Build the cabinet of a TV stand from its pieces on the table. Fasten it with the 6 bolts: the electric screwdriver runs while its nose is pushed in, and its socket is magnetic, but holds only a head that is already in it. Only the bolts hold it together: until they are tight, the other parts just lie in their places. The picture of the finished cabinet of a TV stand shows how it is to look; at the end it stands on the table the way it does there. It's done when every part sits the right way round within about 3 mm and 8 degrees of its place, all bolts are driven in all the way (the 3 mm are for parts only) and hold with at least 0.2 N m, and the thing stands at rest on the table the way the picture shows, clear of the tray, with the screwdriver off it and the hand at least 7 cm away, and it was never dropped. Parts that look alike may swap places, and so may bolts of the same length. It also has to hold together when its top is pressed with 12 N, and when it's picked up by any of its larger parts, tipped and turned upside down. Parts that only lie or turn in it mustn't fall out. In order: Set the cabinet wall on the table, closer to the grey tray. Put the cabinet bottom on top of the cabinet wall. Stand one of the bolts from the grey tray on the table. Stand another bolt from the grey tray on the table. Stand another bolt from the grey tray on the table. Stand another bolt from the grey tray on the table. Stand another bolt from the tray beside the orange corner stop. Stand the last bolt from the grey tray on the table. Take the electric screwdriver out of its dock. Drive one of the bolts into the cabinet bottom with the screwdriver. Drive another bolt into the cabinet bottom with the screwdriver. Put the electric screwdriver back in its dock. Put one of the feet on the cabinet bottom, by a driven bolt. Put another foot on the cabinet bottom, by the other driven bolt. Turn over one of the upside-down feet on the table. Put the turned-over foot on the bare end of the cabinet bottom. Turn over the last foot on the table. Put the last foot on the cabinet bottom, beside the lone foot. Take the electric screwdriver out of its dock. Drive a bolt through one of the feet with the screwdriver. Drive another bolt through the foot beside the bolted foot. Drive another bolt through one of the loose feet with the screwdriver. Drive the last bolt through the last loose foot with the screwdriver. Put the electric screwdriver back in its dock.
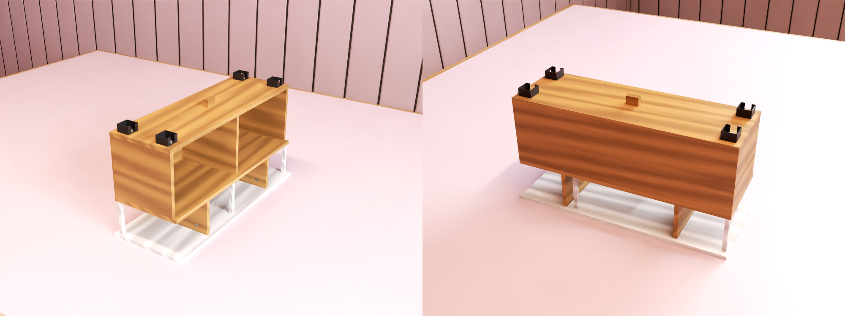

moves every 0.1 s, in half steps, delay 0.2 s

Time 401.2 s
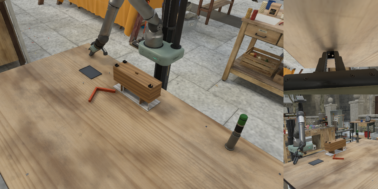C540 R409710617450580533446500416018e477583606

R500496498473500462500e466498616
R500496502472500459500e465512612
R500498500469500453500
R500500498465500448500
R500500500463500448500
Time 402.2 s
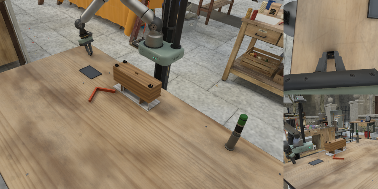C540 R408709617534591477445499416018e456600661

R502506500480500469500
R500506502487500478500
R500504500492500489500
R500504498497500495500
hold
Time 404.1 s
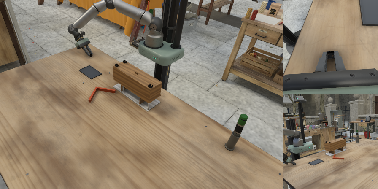C540 R408711618560569460445499416018e446623667

hold
hold
R500504500500500500515
R500504500500500500512
R502504500
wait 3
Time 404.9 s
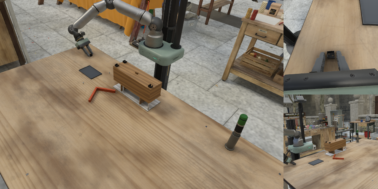C540 R408712618560569460445499416030e446624667

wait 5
R500500500
R500498500
R500494500
R500488500502498502500
R500482500
R500480498503500505500
R500478500506500511500
R500476500511500518505
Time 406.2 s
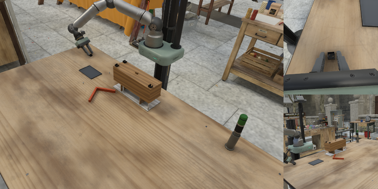C540 R408709618560570461446500416030e446621667

R500480500517500525500
R500486500523500534500
R500492500528500543500
R498498500529500547500
R498504500528500545500
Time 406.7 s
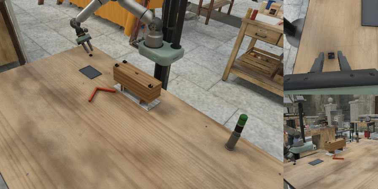C540 R408704618544586472446500416035e453605664

R500506502527500538503
R500506500522500530500
R498508500515500522496
R498508502508500513500
R500504500503500507500
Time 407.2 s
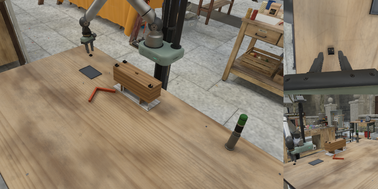C540 R408705617508600496446501416038e464587652

R500504500
hold
hold
hold
hold
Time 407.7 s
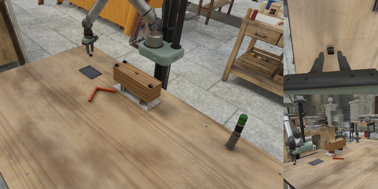C540 R408706618501600499446500416034e465585649

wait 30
R500504500
R500518500
R500536500
R500538498500502500500
R500520498
R500504500500500500500
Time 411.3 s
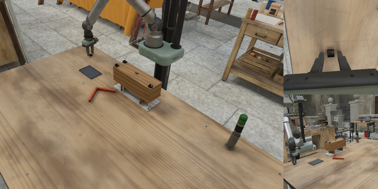C540 R408710618501600499446500416034e463587648

hold
R500500500
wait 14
R500502500
R500504500
hold
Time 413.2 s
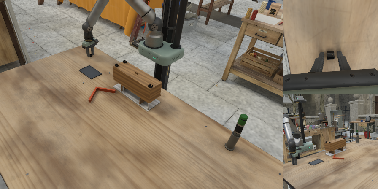C540 R408713617501600499445500416034e462589648

R500502500
hold
R500504500500500500497
hold
R500504500500500500497
hold
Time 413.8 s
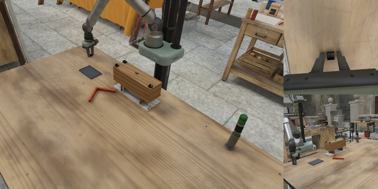C540 R408713617501600499445500416031e462589648

R500504500500500500497
hold
R500504500500500500497
hold
R500504500500500500497
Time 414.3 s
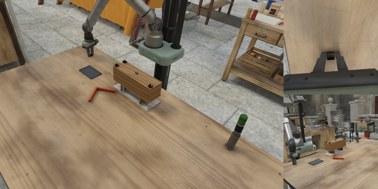C540 R408713617501600499445500416023e462589648

hold
R500504500500500500497
hold
R500504500500500500497
hold
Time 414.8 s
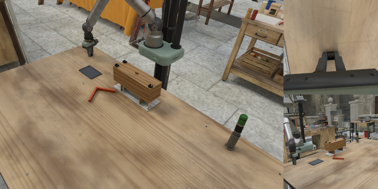C540 R408713617501600499445500416019e462589648

hold
hold
hold
hold
hold
R500506500
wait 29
R500504500
R500502500
R502496500
R502486500
R503474496500502500500
R507466491500506498500
R517460480500514498500
R529454468500522500500
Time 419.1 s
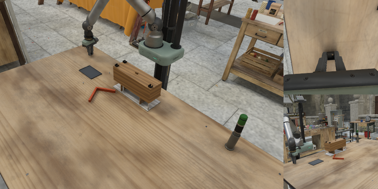C540 R409709617501600499444500417019e463587648

R541454456500532500500
R551456445500540500500
R560460436500546498500
R567462431500550498500
R567464429500550500500
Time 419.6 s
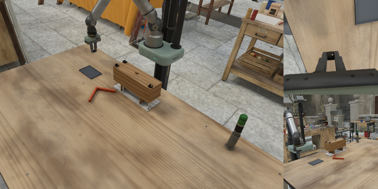C540 R419697605501600499423500437019e474577641

R567464427500550500500
R565464429500552498500
R565464429500552498500
R565464429500550500500
R567464429500552500500
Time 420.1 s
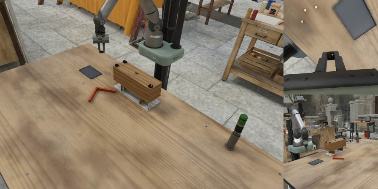C540 R436688587501600499403500477019e488569629

R567466429500552498500
R567466429500550498500
R567466429498552500500
R567466429498552500500
R566466427500552500500
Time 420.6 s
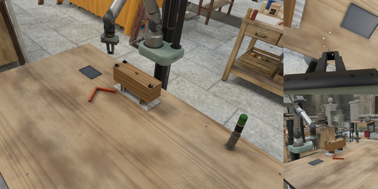C540 R457677565500600499405500530019e501564622

R566464427500552500500
R567466427500552500500
R566472427500552498500
R566480425498552498500
R566484427498552500500
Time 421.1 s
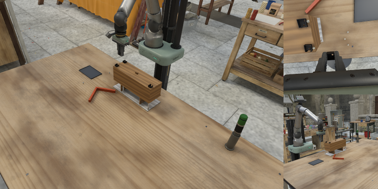C540 R476667545499600499431500573019e510563616

R567490427500554500500
R570496425500556500500
R572498426500554500500
R572500426498554500500
R570502424498556500500
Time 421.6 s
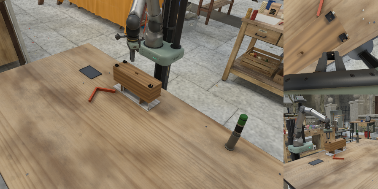C540 R495664524499600500477500597019e513566605

R570500424500556500500
R572500426500554500500
R570502425498554500500
R567502427498552500500
R563502431500550500500
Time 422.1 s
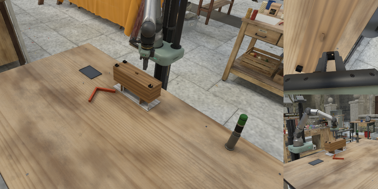C540 R515664503499600501529500596019e520573589

R553502441500544500500
R544502452498534500500
R531502466498524500500
R519504479500516500500
R507504491
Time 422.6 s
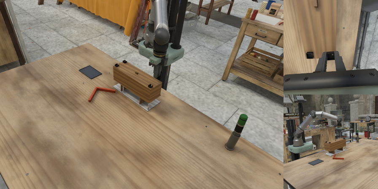C540 R530664486499600501565500576019e528583575

R503500496
hold
hold
hold
hold
hold
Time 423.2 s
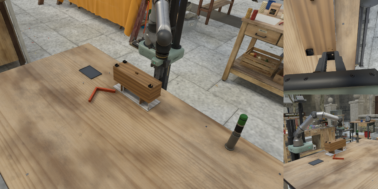C540 R531665484499600501569500573019e530586573

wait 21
R500506500
R500524500
R500540500
R500536500
R500516500
R500502500
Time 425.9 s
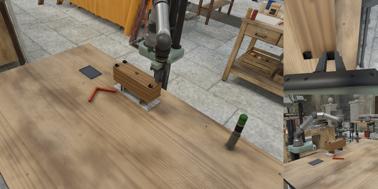C540 R531671484499600501569500573019e530587572

hold
hold
R500500500
R500504500
R500506500
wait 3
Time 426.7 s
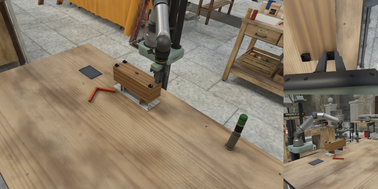C540 R531672484499600501569500573019e530587571

hold
R500500500500500500515
R500500500500500500506
R500498500
hold
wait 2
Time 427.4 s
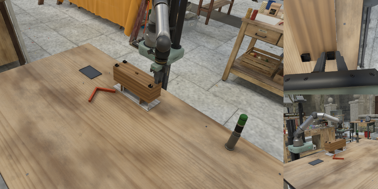C540 R531672484499600501569500573025e530587571

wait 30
R500498500
R500496500
R500490500
R500486500
R500482500
R500478500
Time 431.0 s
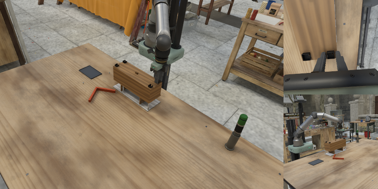C540 R531671484499600501569500573025e530587571

R500478500
R500482500
R500486500
R500490500
hold
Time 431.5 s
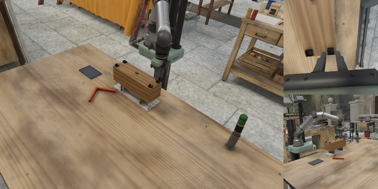C540 R531665484499600501569500573025e530586572

R500498500
hold
R500500500
B500501500
B500506500
B500515500
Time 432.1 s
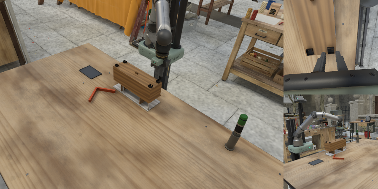C540 R531664484499600501569500573025e530586573

B500525500
B500534500
B499542500
B499550500
B500556500
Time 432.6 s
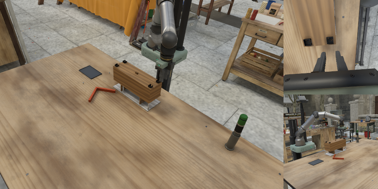C540 R538664477499600501569500573025e537586566

B500560500
B500564500
B500566500
B499567501
B499565501
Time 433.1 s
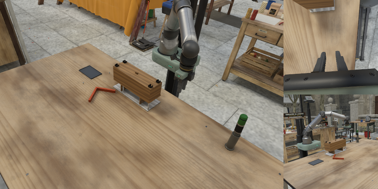C540 R561664455499600501569500573025e560586543

B500562500
B500559500
B500554500
B500548500
B500540500
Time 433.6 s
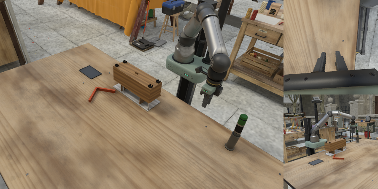C540 R587664430499600501569500573025e586586518

B500532500
B500523500
B500513500
hold
hold
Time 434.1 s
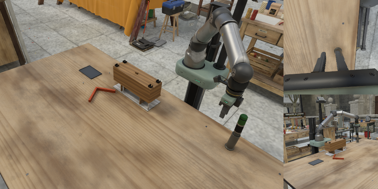C540 R601664416499600501569500573025e601586503

hold
hold
hold
hold
hold
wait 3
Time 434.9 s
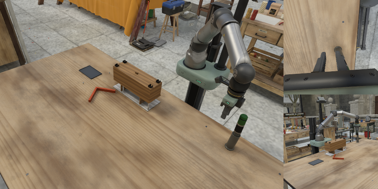C540 R603664414499600501569500573025e601586503

hold
R502498500500496500500
R504496499500488500504
R510490498500478500500
R515486496500468500506
R519480495500458500500
R524476491500448500509
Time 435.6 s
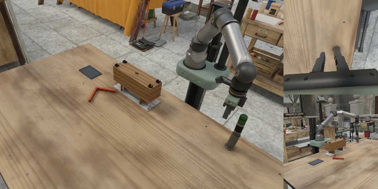C540 R604663414499600501559500581035e601586503

R526474492500442500500
R527474492500440500508
R527478492500438500500
R527482492500438500506
R527486492500438500500
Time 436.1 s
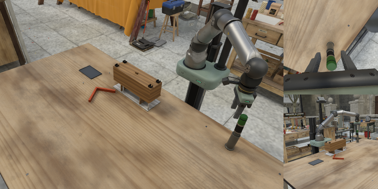C540 R611656412498600500510500600052e602587502

R530490490500438500500
R528494490500440500500
R526496492500442500500
R521498493500450500500
R519502495500460500505
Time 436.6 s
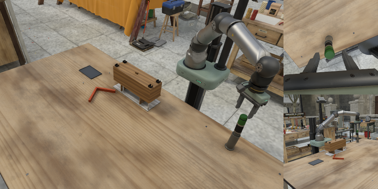C540 R619653409499600499452500588058e603590499

R513500496500472500500
R509498497500482500497
R504500499502490500500
hold
hold
